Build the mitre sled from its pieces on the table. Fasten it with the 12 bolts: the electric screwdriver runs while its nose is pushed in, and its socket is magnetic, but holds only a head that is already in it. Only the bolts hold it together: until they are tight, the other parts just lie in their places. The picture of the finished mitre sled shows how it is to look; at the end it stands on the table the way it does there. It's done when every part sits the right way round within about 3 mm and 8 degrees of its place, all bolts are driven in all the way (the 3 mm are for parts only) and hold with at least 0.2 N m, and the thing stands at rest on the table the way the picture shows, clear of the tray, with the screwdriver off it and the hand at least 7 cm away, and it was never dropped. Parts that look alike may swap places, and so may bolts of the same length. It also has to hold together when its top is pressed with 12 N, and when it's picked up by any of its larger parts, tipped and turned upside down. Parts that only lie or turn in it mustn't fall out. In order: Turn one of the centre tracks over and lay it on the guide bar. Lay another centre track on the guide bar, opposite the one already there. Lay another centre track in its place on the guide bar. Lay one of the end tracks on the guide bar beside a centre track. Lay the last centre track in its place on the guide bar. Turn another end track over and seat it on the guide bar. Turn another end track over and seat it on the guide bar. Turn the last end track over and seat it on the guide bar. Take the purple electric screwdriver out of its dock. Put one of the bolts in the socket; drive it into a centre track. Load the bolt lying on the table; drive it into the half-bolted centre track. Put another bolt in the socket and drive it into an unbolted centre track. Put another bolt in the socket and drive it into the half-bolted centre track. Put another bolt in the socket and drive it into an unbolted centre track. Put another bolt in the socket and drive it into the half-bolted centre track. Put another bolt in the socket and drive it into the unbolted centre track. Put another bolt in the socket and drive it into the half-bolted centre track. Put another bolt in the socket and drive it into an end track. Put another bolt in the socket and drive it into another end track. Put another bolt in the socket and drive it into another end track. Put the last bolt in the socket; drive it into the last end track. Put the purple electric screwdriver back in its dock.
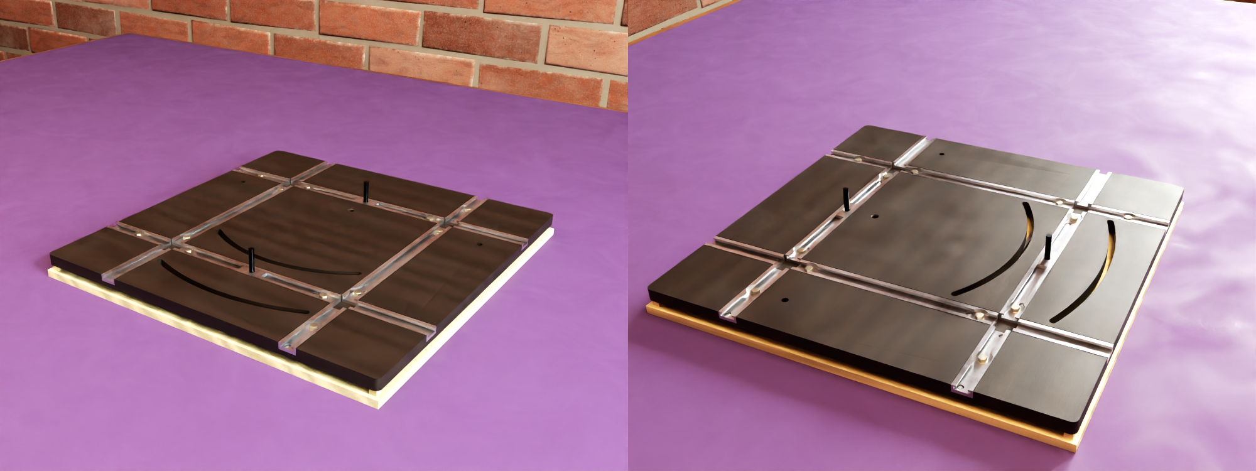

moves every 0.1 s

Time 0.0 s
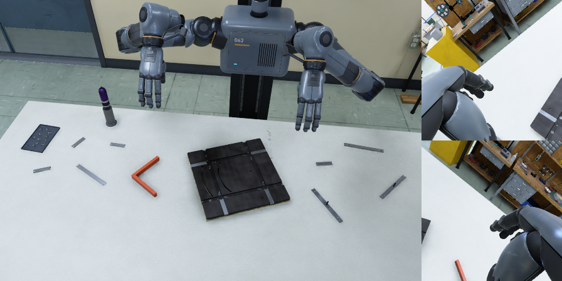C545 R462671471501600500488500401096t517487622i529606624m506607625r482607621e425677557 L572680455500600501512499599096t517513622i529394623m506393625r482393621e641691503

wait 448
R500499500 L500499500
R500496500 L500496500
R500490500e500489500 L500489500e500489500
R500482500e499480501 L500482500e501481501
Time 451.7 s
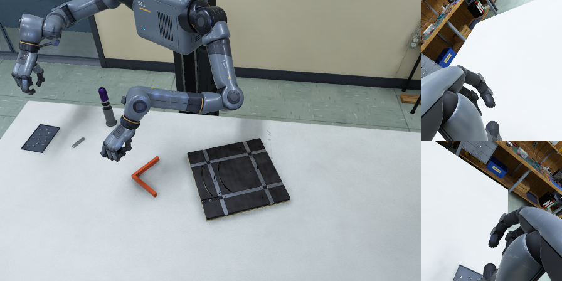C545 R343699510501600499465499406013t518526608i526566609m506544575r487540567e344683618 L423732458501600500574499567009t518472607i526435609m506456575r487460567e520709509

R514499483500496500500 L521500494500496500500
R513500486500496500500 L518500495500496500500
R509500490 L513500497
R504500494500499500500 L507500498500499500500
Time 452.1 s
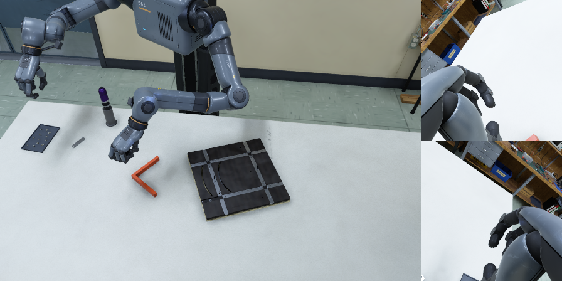C545 R347699504501600499469499405013t518526608i526566609m506544575r487540567e345683612 L430732456501600500571499570009t518472607i526435609m506456575r487460567e525709511

hold
hold
R500500501
hold
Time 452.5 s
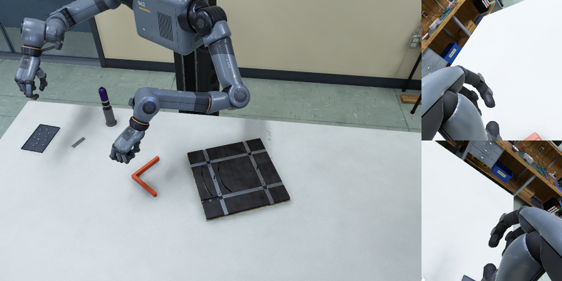C545 R348699503501600499469500405013t518526608i526566609m506544575r487540567e345683611 L430732455501600500571499571009t518472607i526435609m506456575r487460567e525709511

hold
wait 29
R501503500500497500500
R502507500500494500500
R504514500500489500500
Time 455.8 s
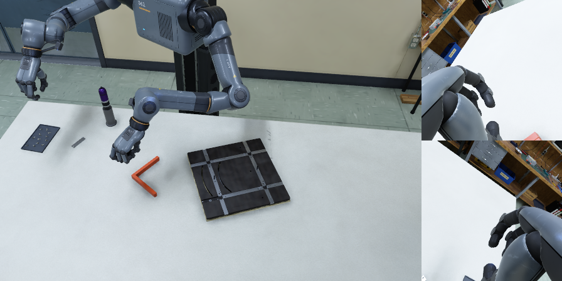C545 R348701503501600499474500404013t518526608i526566609m506544575r487540567e345684612 L430732455501600500571499571009t518472607i526435609m506456575r487460567e525709511

R507520501500483500500
R509527501500478500500
R509533502500474500500
R510537502500472500500
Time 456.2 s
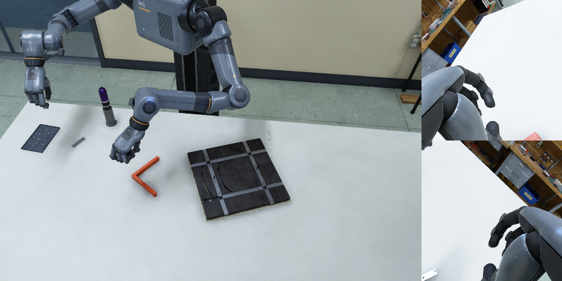C545 R352712504501600500506500400013t518526608i526566609m506544575r487540567e346687615 L430732455501600500571499571009t518472607i526435609m506456575r487460567e525709511

R511539502500471499500
R512541501500473499500
R513542501499475500500
R514546502500476500500
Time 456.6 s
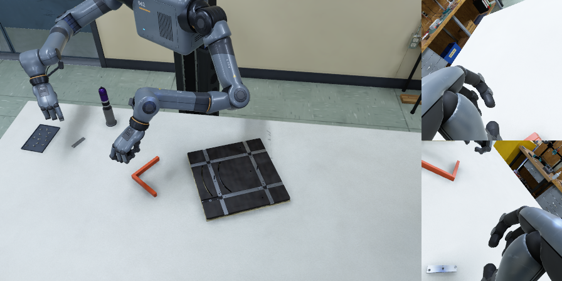C545 R357730504502600500545500411013t518526608i526566609m506544575r487540567e348691613 L430732455501600500571499571009t518472607i526435609m506456575r487460567e525709511

R513548502500479500500
R513547501500483500500
R511543500500487500500
R508534500500491501500
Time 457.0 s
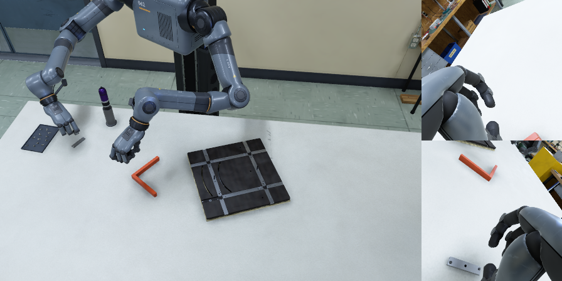C545 R363751505502600501568500426013t518526608i526566609m506544575r487540567e352697609 L430732455501600500571499571009t518472607i526435609m506456575r487460567e525709511

R504525500499495501500
R502517500
R501510500
R500505500500500500500
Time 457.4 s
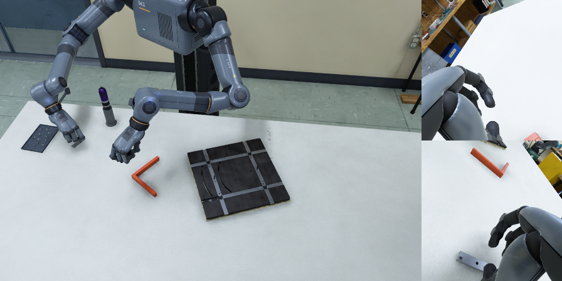C545 R364759505501600500571500429013t518526608i526566609m506544575r487540567e355699607 L430732455501600500571499571009t518472607i526435609m506456575r487460567e525709511

R500501500
hold
hold
hold
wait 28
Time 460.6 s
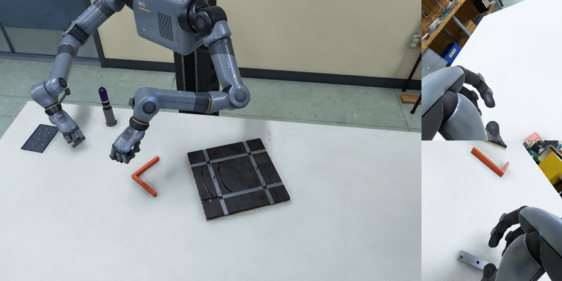C545 R364760505501600500571500430013t518526608i526566609m506544575r487540567e355699607 L430732455501600500571499571009t518472607i526435609m506456575r487460567e525709511

R500502500
R499503500
R499504500
R500505499
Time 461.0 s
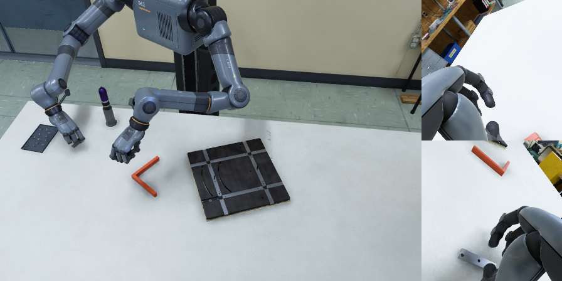C545 R364761505501600501571500430013t518526608i526566609m506544575r487540567e355700607 L430732455501600500571499571009t518472607i526435609m506456575r487460567e525709511

R500505499
R499505499
R499505499
R499505499
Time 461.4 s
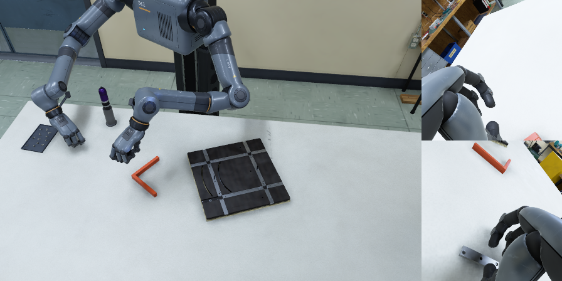C545 R363763504501600501571499430013t518526608i526566609m506544575r487540567e356700606 L430732455501600500571499571009t518472607i526435609m506456575r487460567e525709511

R499505500
R499505500
R500505499
R500506499
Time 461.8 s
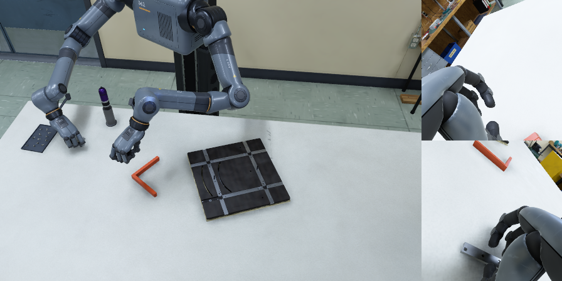C545 R363766504501600500571499430013t518526608i526566609m506544575r487540567e356701605 L430732455501600500571499571009t518472607i526435609m506456575r487460567e525709511

R500506500
R500506501
R501506501
R501505501
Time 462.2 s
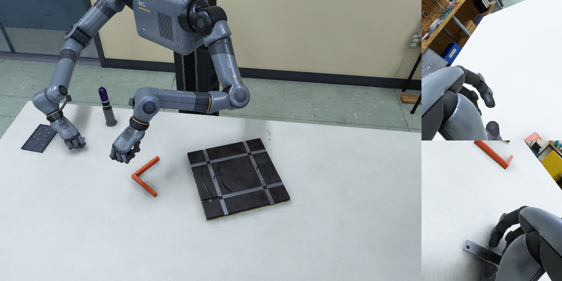C545 R363767504501600500571499429012t518526607i526566609m506544575r487540567e357701604 L430732455501600500571499571009t518472607i526435609m506456575r487460567e525709511

R500500501t499501500
hold
hold
R500500500
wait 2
Rt501504500i500495500
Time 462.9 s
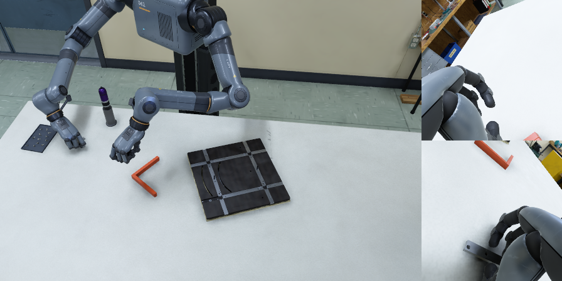C545 R363767504501600500571499430012t517527607i526566609m506544575r487540567e357701605 L430732455501600500571499571009t518472607i526435609m506456575r487460567e525709511

hold
R500501501
Rt500502500i500495500
Ri500495500
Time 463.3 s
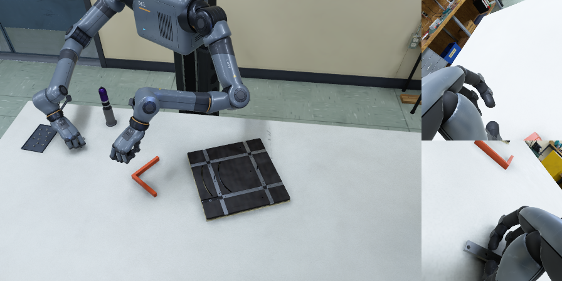C545 R363767504501600500571499430005t518531607i525561609m506544575r487540567e357701605 L430732455501600500571499571009t518472607i526435609m506456575r487460567e525709511

R500501500t500501500
Rt500502500i500495500
Rt500499500i500499500
Rt500501499i500499499m500500498r500500498
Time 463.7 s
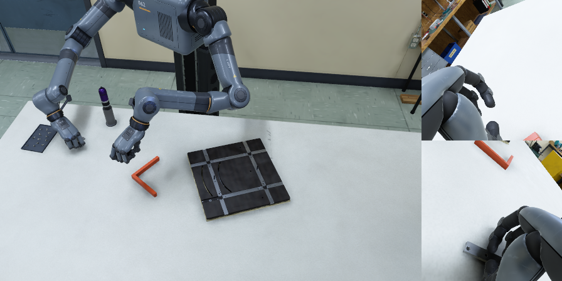C545 R363767504501600500571499430003t517531607i525557609m506544575r487540567e357701605 L430732455501600500571499571009t518472607i526435609m506456575r487460567e525709511

Rm500500497r500500497
Rt500503499i500498499
Rm500500497r500500497
Rt500502500m500500497
Rr500501498
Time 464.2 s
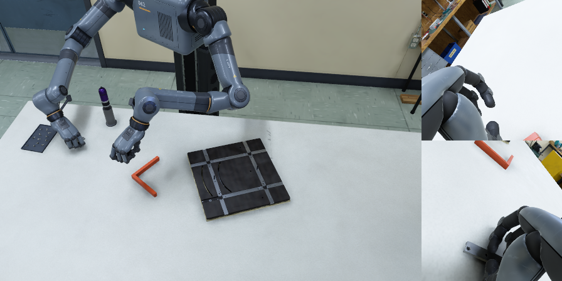C545 R363768504501600500571499429002t517532607i525557608m506544570r487540563e357701605 L430732455501600500571499571009t518472607i526435609m506456575r487460567e525709511

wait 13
Ri500497499
hold
hold
hold
hold
Lt500502500i500499500
R500499500
R500497500
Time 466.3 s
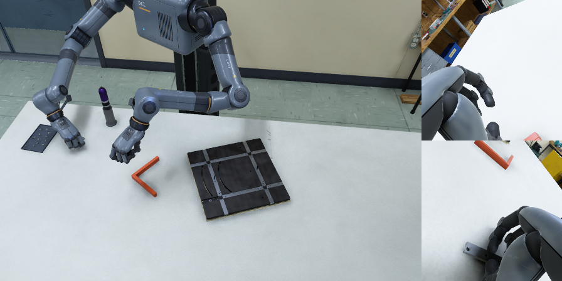C545 R363767504501600501571500429002t517532607i525556609m506544569r487541562e357701605 L430732455501600500571499571011t518473607i526434609m506456575r487460567e525709511

R500493500
R500490500501501500500
R501487499501501499500t501503499
R501485498502502498500
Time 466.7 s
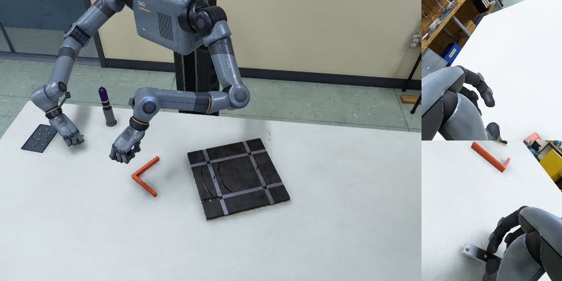C545 R363763504502600502570500429002t517532607i525556608m506544569r487541562e356700605 L430732455501600500571499571012t518473607i526434609m506456575r487460567e525709511

R501486497503504497500
R501489497505506495500
R502492496506508493500
R503493495506509492500
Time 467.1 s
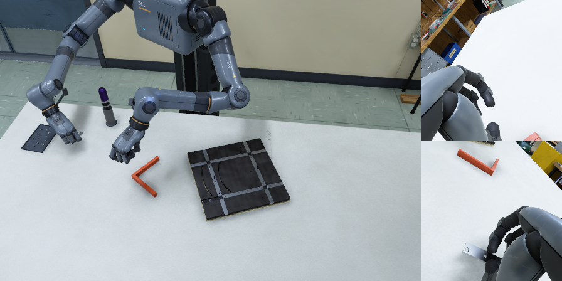C545 R364758503511599509562500422002t517532607i525556608m506544569r487541562e356699603 L430732455501600500571499571012t518473607i526434609m506456575r487460567e525709511

R504494494506510491500
R503493494506510491500
R502494495506510491500
R503494495506510491500
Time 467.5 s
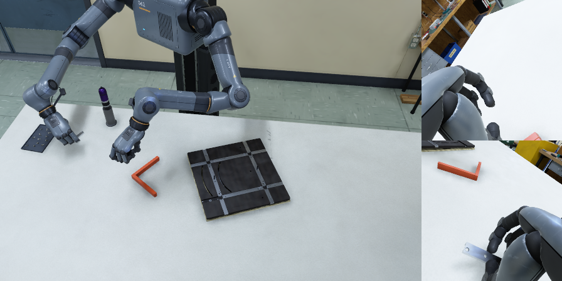C545 R366755500527595515550500413002t517532607i525556608m506544569r487541562e356699600 L430732455501600500571499571012t518473607i526434609m506456575r487460567e525709511

R503495495505510491500
R502494494505510491500
R502494495504510490500
R503494495504509490500
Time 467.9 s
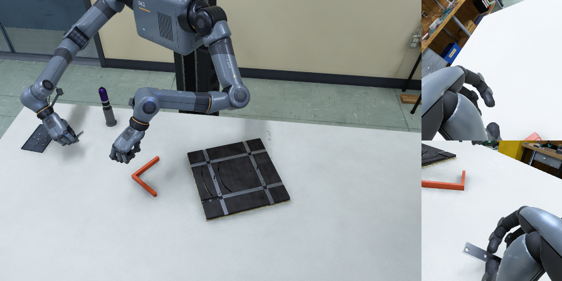C545 R368752498543589516536500407002t517532607i525556608m506544569r487541562e357699598 L430732455501600500571499571012t518473607i526434609m506456575r487460567e525709511

R502495496504509490500
R503494496503510490500
R503494496503510489500
R503494495502510489500
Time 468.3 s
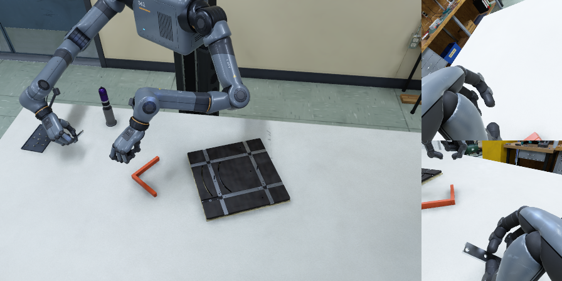C545 R370749496559580513522500402002t517532607i525556608m506544569r487541562e358700598 L430732455501600500571499571012t518473607i526434609m506456575r487460567e525709511

R503495495502510489500 L498500501500498501500
R504495496502510489500 L496499502501495503500
R504495496501510489500 L493498505501491506500
R503495497500510490500 L489498507501488509500
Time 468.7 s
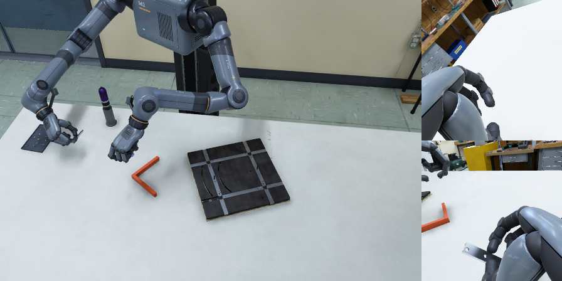C545 R372747493572569504506500400002t517532607i525556608m506544569r487541562e360703599 L428731457494600501563503577012t518473607i526434609m506456575r487460567e524711512

R503495497500510490500 L485497508501484513500
R503495497500510489500 L482497510501481515500
R503495497500509489500 L482497511502482517500
R502495497499510489500 L483497511503486518500
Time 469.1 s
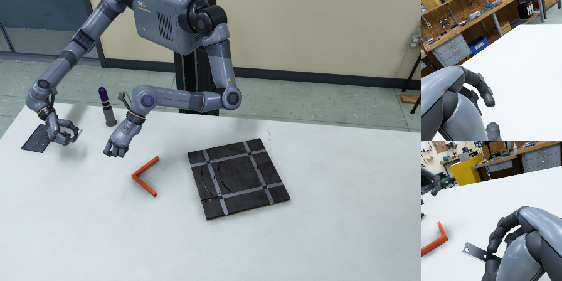C545 R373744491582556493492500400002t517532607i525556608m506544569r487541562e362706603 L419730461470595500539512591012t518473607i526434609m506456575r487460567e519719522

R503494497499510489500e503507511 L485496511505492520500
R505495497499510489500 L486495511507498521500
R504495497498510489500 L489496511509503523500
R504495497497510489500 L490497511511507524500
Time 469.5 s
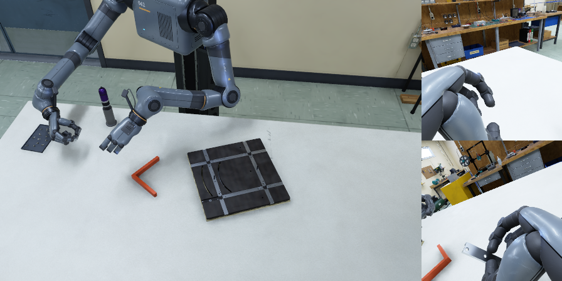C545 R375741490588541479476500403002t517532607i525556608m506544569r487541562e364710608 L412727466441580511534512593012t518473607i526434609m506456575r487460567e518724532

R505496497497510489500 L491497511513509524500
R505496497497510490500 L490497511513509524500
R505496497496510490500 L489497511513509523500
R505496497496510490500 L488497511514510523500
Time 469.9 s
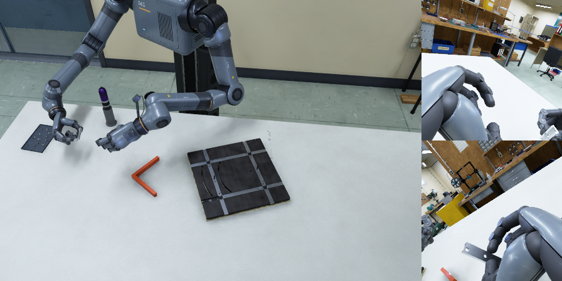C545 R377739488589526463462500408002t517532607i525556608m506544569r487541562e369715612 L406725472421550534543507590012t518473607i526434609m506456575r487460567e522724535

R505495497496510490500 L488501509515510522500
R505495496495510490500 L489506504516509521500
R506496496495509490500 L487511500515509519500
R505496497495509491500 L485515498513508516500
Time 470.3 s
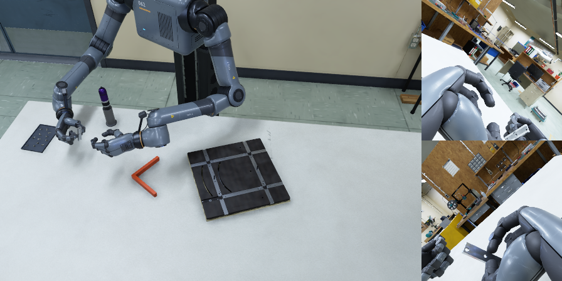C545 R379736485586510449449500414002t517532607i525556608m506544569r487541562e376720616 L400727475416515553554502584012t518473607i526434609m506456575r487460567e523722530

R504496497495508492500i500498500 L481517501511507512500
R503497498496507493500 L478516505508506508500
R502499499497505495500 L478511509504504505500
R502499499498503497500 L481505510502502502500
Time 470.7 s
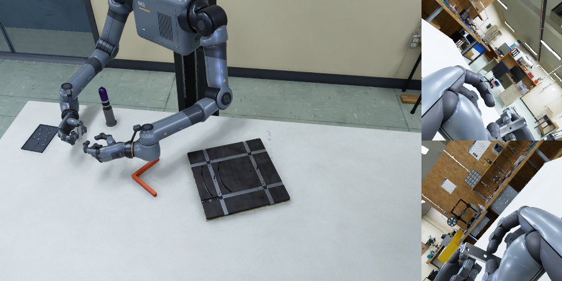C545 R380735484581499441441500419001t517532607i525556609m506544569r487541562e382723617 L391732478420500560560500580012t518473607i526434609m506456575r487460567e511724530

L486502509
L491501507
Ri500498498 L495500504
hold
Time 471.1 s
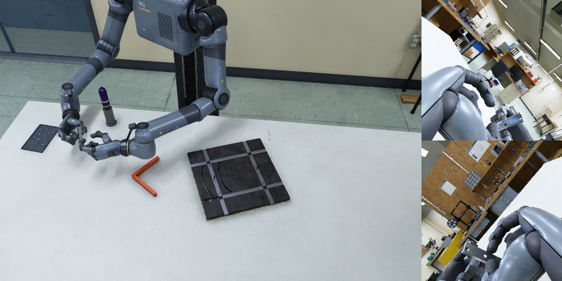C545 R380735484580498441441501420001t517532607i525556609m506544569r487541562e383723617 L388732480420500560560499580012t518473607i526434609m506456575r487460567e508725530

hold
hold
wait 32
L499499501
L497498502500501500500
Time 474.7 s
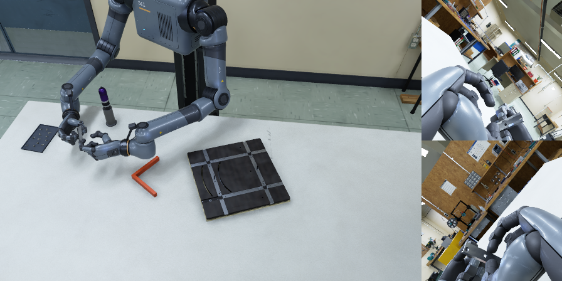C545 R380735484580499441441501420002t517532607i525556609m506544569r487541562e383723617 L388732480420500560560499580012t518473607i526434609m506456575r487460567e508725530

L493497505
L490497507501502500500
L490497508
L491498507500502500500
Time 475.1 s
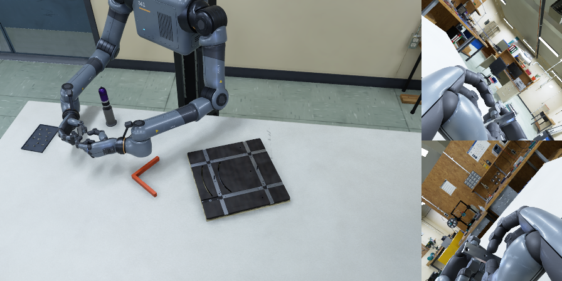C545 R380735484580499441441501420002t517532607i525556609m506544569r487541562e383723617 L384731483421499562562499579012t518473607i526434609m506456575r487460567e506725529

L492498507
L493499506
L495499504
L496499503
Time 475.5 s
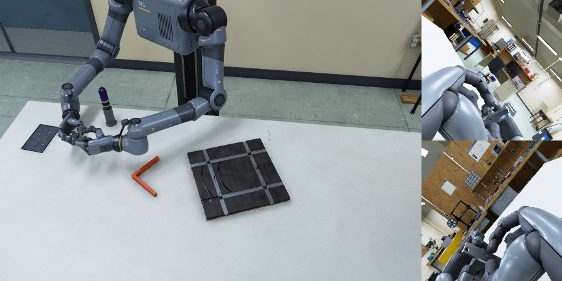C545 R380735484580499441441501420002t517532607i525556609m506544569r487541562e383723617 L381730485422499563563499578012t518473607i526434609m506456575r487460567e505725529

L497499502
L497500502
hold
hold
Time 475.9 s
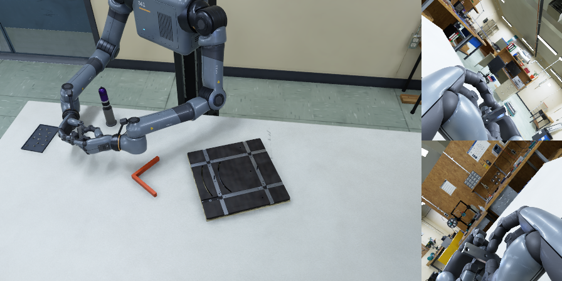C545 R380735484580499441441501420002t517532607i525556609m506544569r487541562e383723617 L380730486422499563563499578012t518473607i526434609m506456575r487460567e504725529

Lt500499500i500501500
Lt500496500i500505500
hold
Lt500496500i500505500
Li500505500
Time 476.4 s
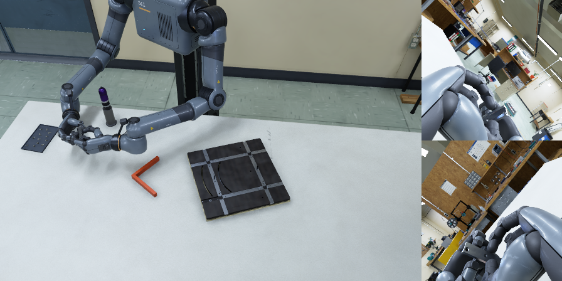C545 R380735484580499441441501420002t517532607i525556609m506544569r487541562e383723617 L380730486422499563563499578006t518470607i525439609m506456575r487460567e504725529

Li500505500
Lt500498500i500505500
Lt500497500i500499500
Lt499497501i500499500
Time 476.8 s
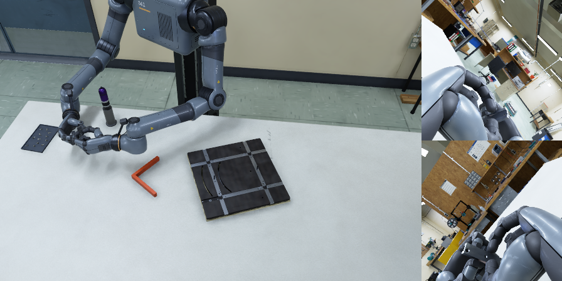C545 R380735484581499441441501419002t517532607i525556609m506544569r487541562e383723617 L380730486422499563563499578002t518468607i525443609m506456575r487460567e504725529

Lt499496500
Lt500496500
Lt500500499i500502499
Lt501499499i500503499m500500498r500500498
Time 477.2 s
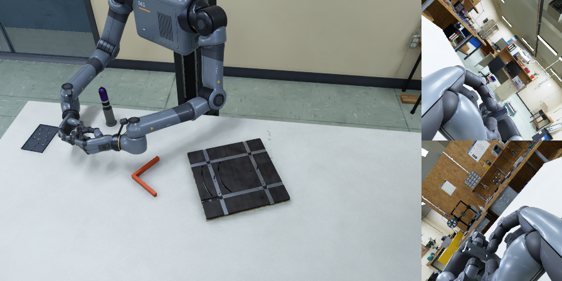C545 R380735484580499441441501420002t518532607i525556609m506544569r487541562e383723617 L380730486422499563563499578000t517465608i525441609m506456575r487460567e504725529

Li500504498m500500497r500500497
Lt501498499
Lm500500497r500500497
Lm500500497
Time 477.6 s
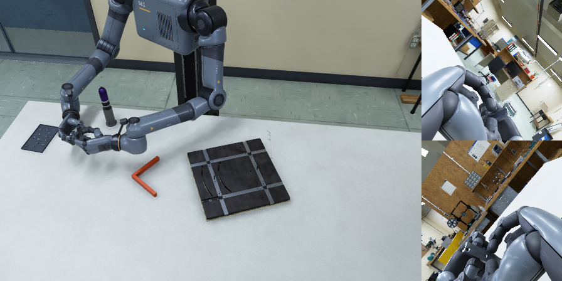C545 R380735484581499441441501419002t517532607i525556609m506544569r487541562e383723617 L380730486422499563563499578000t517466608i525442609m506456572r487460564e504725529

Lr500499498
Rt500502500
Rt500501500i500499500 Lm500500499r500499499
Rt500499500i500501500
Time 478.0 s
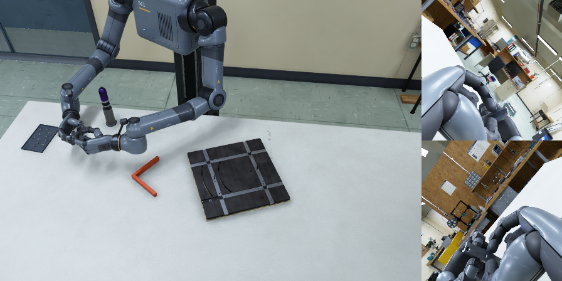C545 R380735484580499441441501419002t517532607i525556609m506544569r487541562e383723617 L380730486422499563563499578000t517466607i525442609m506456569r487459562e504725529

Rt500498500i500502500
Rt500497500i500503500 Li500503499
Rt500497500i500504500
Rt500494500i501508500m500500503r500499503
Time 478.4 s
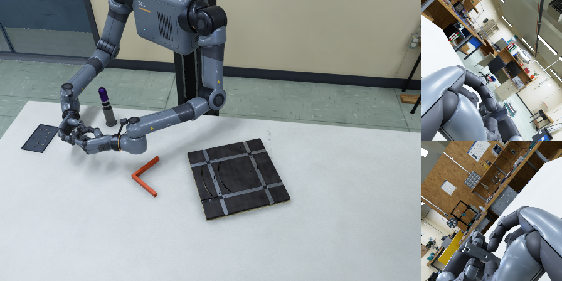C545 R380735484580499441441501420005t517529607i525559609m506544569r487541562e383723617 L380730486422499563563499578000t517466608i525442609m506456569r487459561e504725529

Rt500497500m500500504r500499504
Rm500500505r500499504
hold
R500500501
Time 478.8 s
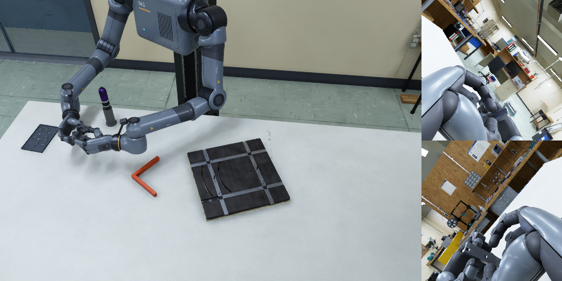C545 R380735484580499441441501419012t517527607i526566609m506544574r487540566e383723617 L380730486422499563563499578000t517466608i525442609m506456569r487459561e504725529

R498500502r500500501
R494500504
R490500507
R488500509
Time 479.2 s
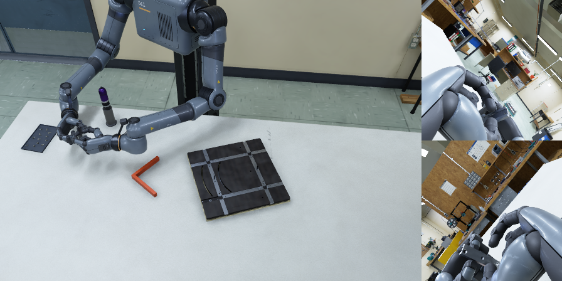C545 R378735486580499441441501420012t517527607i526566609m506544574r487540566e382723618 L380730486422499563563499578000t517466608i525442609m506456569r487459561e504725529

R490499508
R492499505
hold
R499500501
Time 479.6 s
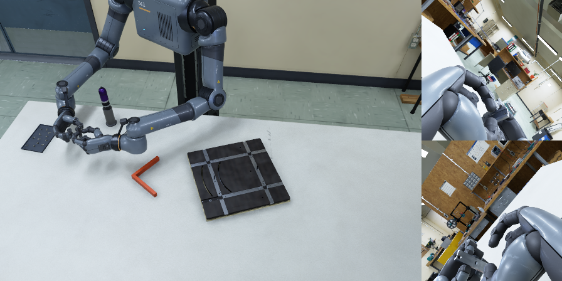C545 R374734488580499441441501420012t517527607i526566609m506544574r487540567e382723619 L380730486422499563563499578000t517466608i525442609m506456569r487459561e504725529

hold
Lt500498499
hold
hold
